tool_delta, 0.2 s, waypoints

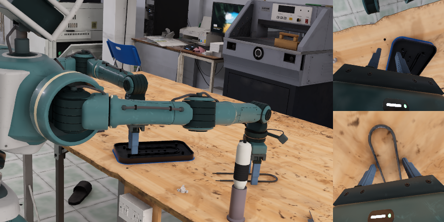R 304 580 1311, 0 100 1, 9 1 -100, 74. L -75 528 1359, 0 100 0, -25 0 97, 40. Base. Camera 592, 2 28 96, 100 -6 0

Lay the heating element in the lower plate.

R500500500500500500474 B500500500
